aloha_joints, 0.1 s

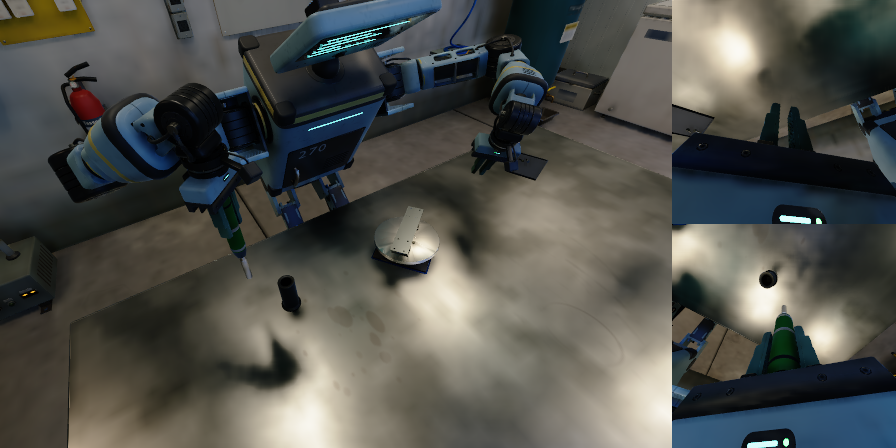R joints 143 71 -80 114 110 -114 2, 409 -369 282, 0 0 -100, 73 -69 0, 29. L joints 146 61 -118 112 -70 99 5, 402 347 122, -37 9 -92, -63 -76 18, 13. Torso joints 331. Base. Camera 894 -411 674, -65 35 -68, 52 85 -5
[2.542, 1.066, -2.051, 1.947, -1.215, 1.723, 0.091, 0.12, 2.493, 1.237, -1.392, 1.995, 1.913, -1.986, 0.030, 0.27, 0.331, 0.000, 0.000, 0.000]

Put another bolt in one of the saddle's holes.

[2.557, 1.108, -2.084, 1.915, -1.237, 1.775, 0.349, 0.12, 2.494, 1.236, -1.391, 1.994, 1.915, -1.988, 0.031, 0.00, 0.332, 0.000, 0.000, 0.000]
